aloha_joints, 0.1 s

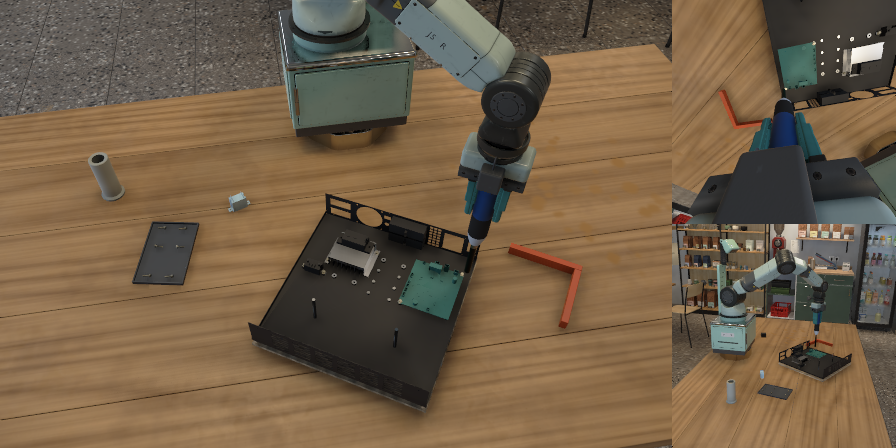R joints 15 52 53 95 -48 58 87, 487 141 212, -1 0 -100, -53 -85 1, 33. Camera 1050 -164 892, -64 8 -76, 15 99 -2
[0.261, 0.914, 0.931, 1.664, -0.838, 1.017, 1.520, 0.35]

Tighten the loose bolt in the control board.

[0.262, 0.915, 0.928, 1.670, -0.838, 1.011, 1.521, 0.01]
